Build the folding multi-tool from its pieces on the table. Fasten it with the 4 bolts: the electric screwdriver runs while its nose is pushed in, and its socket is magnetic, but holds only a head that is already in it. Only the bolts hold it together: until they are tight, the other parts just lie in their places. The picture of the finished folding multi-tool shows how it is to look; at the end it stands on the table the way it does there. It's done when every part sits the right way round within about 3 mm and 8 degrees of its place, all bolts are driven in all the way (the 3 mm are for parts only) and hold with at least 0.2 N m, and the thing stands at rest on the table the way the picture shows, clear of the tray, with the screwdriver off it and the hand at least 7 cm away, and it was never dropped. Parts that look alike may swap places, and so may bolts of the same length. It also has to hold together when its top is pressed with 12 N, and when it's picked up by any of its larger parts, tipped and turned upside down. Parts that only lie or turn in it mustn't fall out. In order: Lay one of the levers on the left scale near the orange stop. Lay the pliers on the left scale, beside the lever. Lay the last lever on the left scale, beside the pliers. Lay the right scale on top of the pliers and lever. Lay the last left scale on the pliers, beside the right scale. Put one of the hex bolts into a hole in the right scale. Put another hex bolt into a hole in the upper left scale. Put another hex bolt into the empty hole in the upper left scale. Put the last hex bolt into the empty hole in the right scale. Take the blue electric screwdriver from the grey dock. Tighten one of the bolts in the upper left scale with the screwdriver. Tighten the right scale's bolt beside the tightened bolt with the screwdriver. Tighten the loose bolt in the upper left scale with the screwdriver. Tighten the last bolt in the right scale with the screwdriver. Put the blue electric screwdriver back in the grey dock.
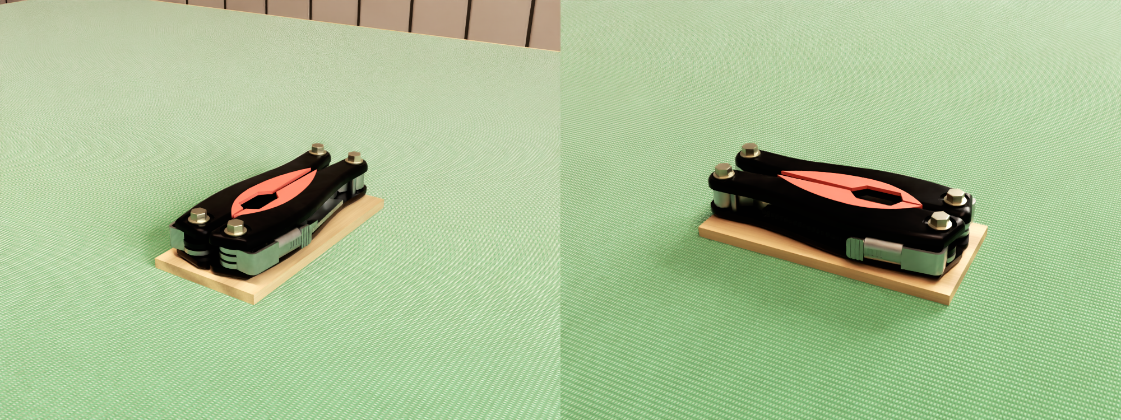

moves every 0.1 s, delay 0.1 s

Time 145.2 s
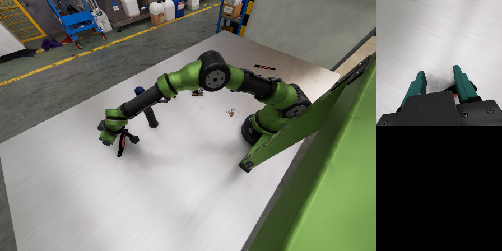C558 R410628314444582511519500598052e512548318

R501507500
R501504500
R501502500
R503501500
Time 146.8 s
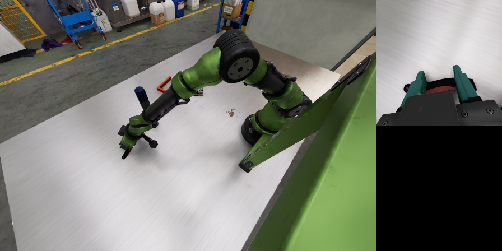C558 R430630310443582511518500598052e522533310

R520503497
R515502496e506493499
hold
R501503500
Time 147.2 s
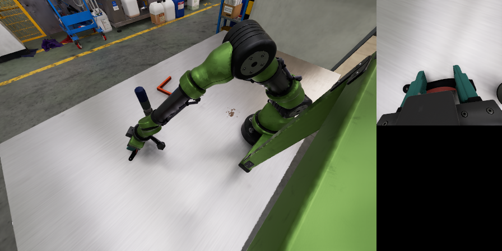C558 R436630309443582511519500598052e525530309

hold
hold
hold
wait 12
R500501500500500499518
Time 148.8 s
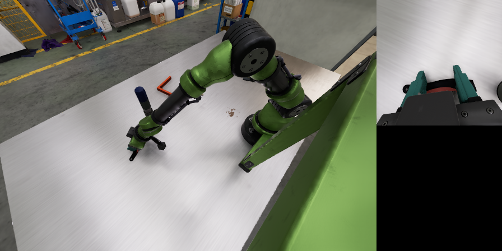C558 R436630309444582511519500598052e524530309

R501496500499502498500
R502486500497504497500
R503479499493509495500
R506479497489514491500
